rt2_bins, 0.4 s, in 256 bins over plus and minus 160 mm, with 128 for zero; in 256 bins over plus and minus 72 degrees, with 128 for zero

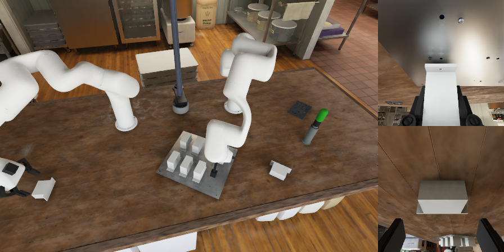R 411 -710 835, 8 54 -84, -99 15 0, 89. L 430 117 821, -49 37 -78, -61 -80 0, 32. Camera 989 -172 1624, -68 16 -71, 22 98 0

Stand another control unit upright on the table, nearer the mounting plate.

0 128 137 99 128 128 127 1 128 128 120 128 128 128 255
